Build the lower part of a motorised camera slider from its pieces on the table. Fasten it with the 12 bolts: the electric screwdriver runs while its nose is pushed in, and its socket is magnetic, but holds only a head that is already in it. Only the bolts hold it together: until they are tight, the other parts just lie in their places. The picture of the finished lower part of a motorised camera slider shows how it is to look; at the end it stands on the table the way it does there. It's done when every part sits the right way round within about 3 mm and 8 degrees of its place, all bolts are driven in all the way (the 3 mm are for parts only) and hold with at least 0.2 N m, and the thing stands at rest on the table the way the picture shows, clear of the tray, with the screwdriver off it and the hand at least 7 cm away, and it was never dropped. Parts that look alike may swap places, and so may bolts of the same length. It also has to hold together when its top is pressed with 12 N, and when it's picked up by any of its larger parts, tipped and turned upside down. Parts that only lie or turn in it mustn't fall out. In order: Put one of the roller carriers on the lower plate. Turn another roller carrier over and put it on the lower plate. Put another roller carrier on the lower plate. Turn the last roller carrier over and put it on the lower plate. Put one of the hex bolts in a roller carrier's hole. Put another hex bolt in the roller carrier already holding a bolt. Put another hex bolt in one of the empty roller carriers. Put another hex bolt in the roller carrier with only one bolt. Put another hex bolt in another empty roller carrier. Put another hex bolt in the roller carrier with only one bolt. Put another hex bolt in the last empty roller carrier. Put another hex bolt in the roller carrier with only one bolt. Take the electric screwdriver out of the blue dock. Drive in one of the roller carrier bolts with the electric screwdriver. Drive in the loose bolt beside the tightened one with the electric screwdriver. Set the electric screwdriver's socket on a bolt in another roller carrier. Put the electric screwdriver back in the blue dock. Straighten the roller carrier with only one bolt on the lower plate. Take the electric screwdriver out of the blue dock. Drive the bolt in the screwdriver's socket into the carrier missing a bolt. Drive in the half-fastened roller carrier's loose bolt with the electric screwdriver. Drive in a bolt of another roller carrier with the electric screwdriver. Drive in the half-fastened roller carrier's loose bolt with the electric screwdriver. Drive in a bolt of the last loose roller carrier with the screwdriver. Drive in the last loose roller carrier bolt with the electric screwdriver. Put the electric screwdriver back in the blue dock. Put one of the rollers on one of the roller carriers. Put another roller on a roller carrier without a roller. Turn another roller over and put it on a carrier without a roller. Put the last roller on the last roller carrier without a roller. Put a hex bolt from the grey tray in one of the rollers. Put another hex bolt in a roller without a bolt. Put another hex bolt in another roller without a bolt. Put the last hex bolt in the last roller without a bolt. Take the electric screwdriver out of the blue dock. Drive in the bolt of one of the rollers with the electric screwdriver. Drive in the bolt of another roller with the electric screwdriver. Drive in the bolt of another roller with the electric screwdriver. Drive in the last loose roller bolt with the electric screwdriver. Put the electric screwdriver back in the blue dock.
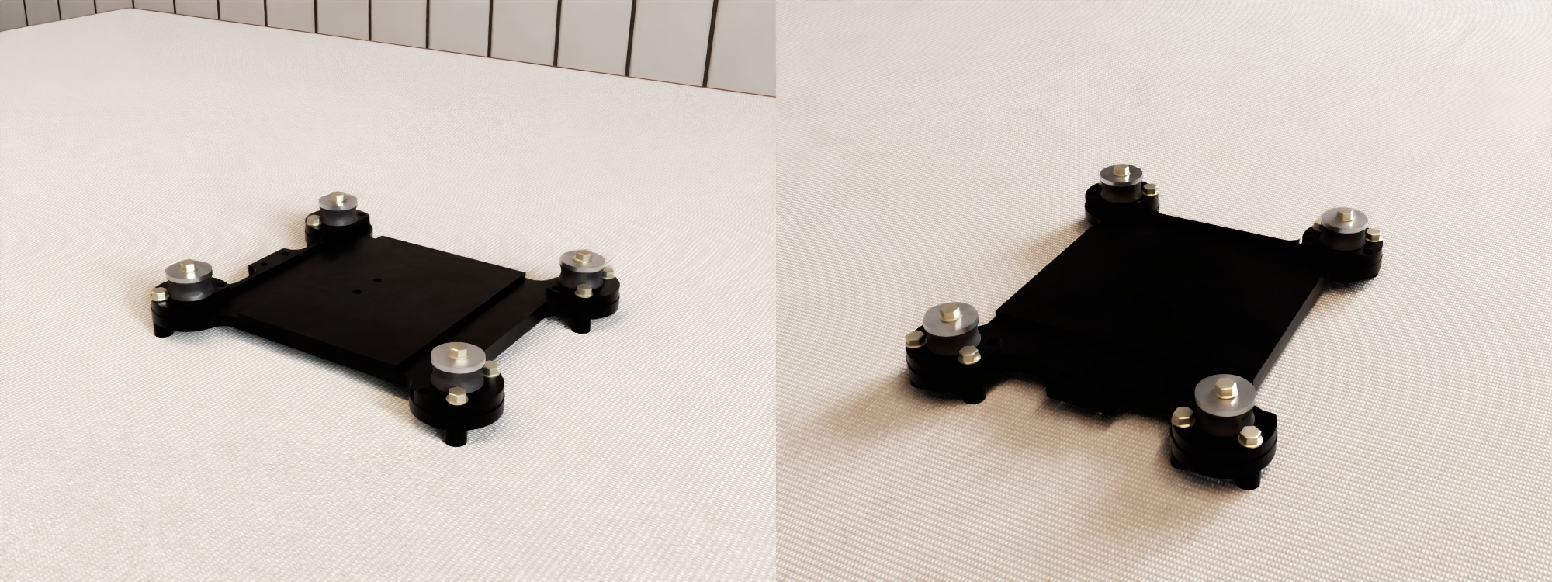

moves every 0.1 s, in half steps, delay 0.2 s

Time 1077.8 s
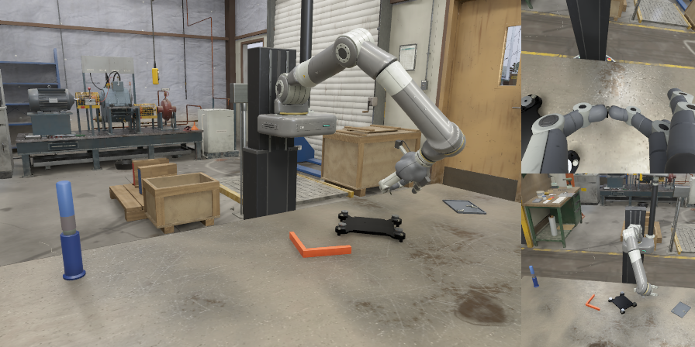C513 R607584564461567563582494557002t500486657i530606671m500511660r470606670e575472565

R451508479511450517500
R452508480510450518500
R450510482507450518500
R450510482507450518500
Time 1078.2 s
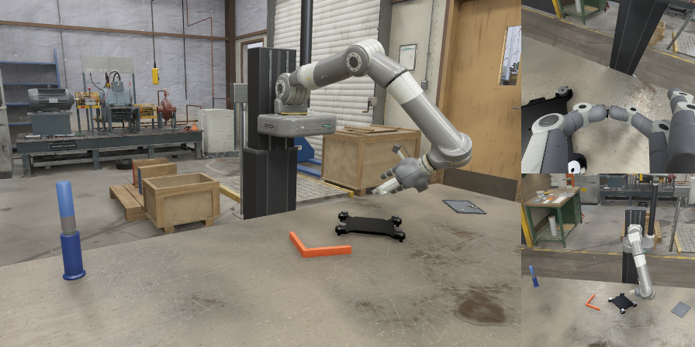C513 R595586559433557549555493583002t500486657i530606671m500511660r470606670e585478569

R450512482506452519500
R453512482503452519500
R452514483501452517500
R452514483501452517500
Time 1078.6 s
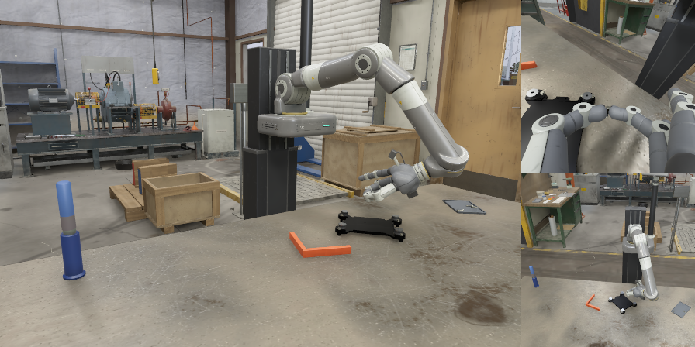C513 R584588554414545523522493597002t500486657i530606671m500511660r470606670e592479574

R452512483499454517500
R453512485496454517500
R461510488496462514500e519502516
R473506489498472510500
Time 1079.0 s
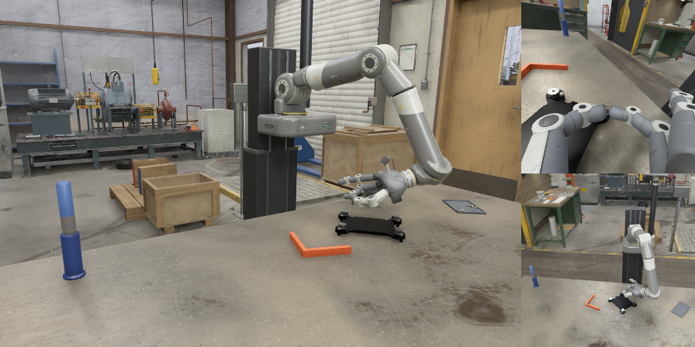C513 R573590550406534491488493599002t500486657i530606671m500511660r470606670e598479579

R486504493498484504500
hold
R500500500498500501500
hold
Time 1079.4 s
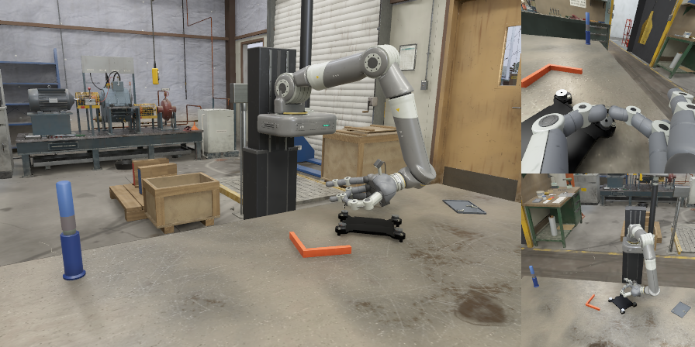C513 R569591548407530478475493597002t500486657i530606671m500511660r470606670e599479580

hold
hold
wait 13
R500504500
R500508500
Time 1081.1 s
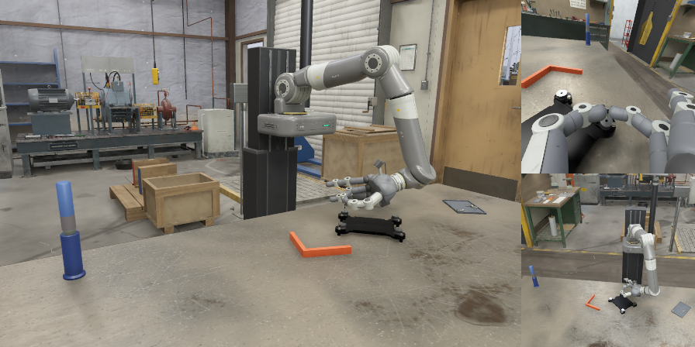C513 R569591548407530478475493597002t500486657i530606671m500511660r470606670e599479580

R503508500
R503504500
hold
hold
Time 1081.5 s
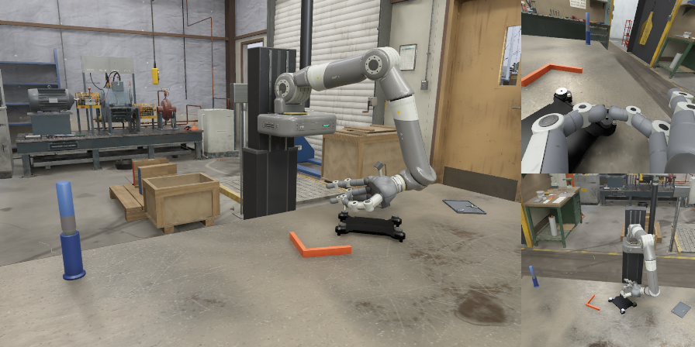C513 R569593548407530478475493597002t500486657i530606671m500511660r470606670e600481580

hold
R500500500
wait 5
R500504500
R500508500
R500510500
R500508500
hold
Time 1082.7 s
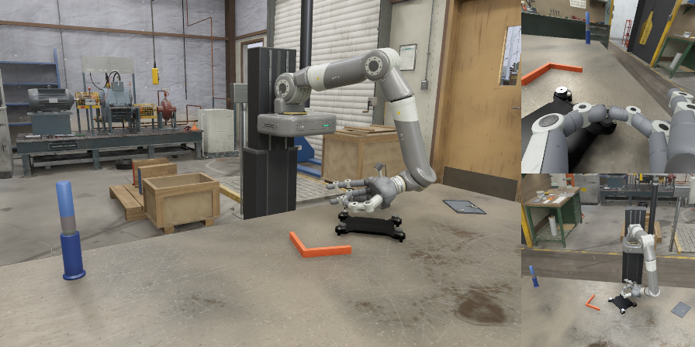C513 R569594548407530478475493597002t500486657i530606671m500511660r470606670e600482580

hold
hold
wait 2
Rt500501500m500499499
Rt500499500m500501500
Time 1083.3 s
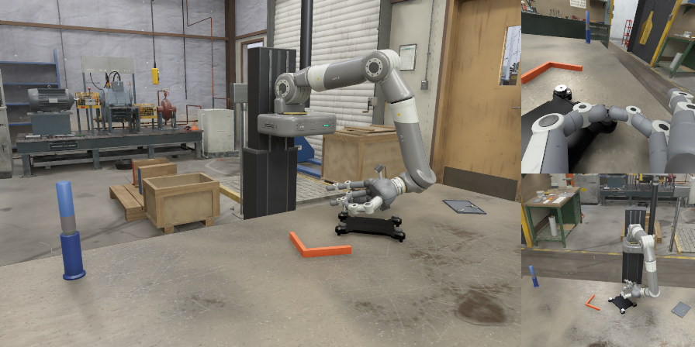C513 R569595548407530478475493597002t500486657i530606671m500511660r470606670e600483580

Rt500498500m500502500
Rt500496500m500504500
Rt500496500i500507495m500505500r500507496
Ri500513491r500512492
